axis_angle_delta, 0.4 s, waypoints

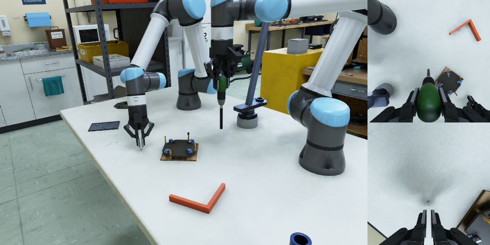R 531 -85 806, 12 23 -97, -91 41 -1, 8. L 292 142 1053, 1 0 -100, 100 -9 1, 36. Camera 917 860 1295, -50 -78 -38, -83 55 -5

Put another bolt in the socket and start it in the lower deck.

right position: 0.0 -0.1 -2.0; rotation: 0.76 -0.57 -0.33 0.1; gripper: 0.9
left position: 0.0 0.0 0.1; gripper: 2.6
